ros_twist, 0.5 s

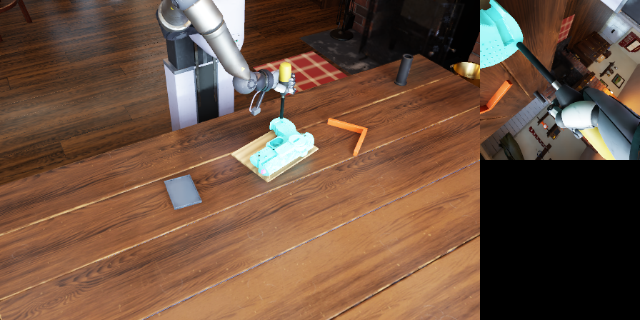R 381 102 168, 56 80 -21, -83 54 -17, 0, tips 31 50 88, 16 28 67, 5 26 65, -7 22 61. Base. Camera 1259 -654 884, -63 39 -67, 52 85 1

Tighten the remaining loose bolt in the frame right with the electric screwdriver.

twist: {linear: {x: 0.001, y: 0.000, z: -0.001}, angular: {x: 0.00, y: 0.00, z: 0.00}}
gripper: {position: 0.000}
thumb: {thumb_x: 0.000, thumb_y: 0.000, thumb_z: 0.000}
index: {index_x: 0.000, index_y: 0.000, index_z: 0.000}
middle: {middle_x: 0.000, middle_y: 0.000, middle_z: 0.000}
ring: {ring_x: 0.000, ring_y: 0.000, ring_z: 0.000}
cmd_vel: {linear: {x: 0.000, y: 0.000}, angular: {z: 0.000}}
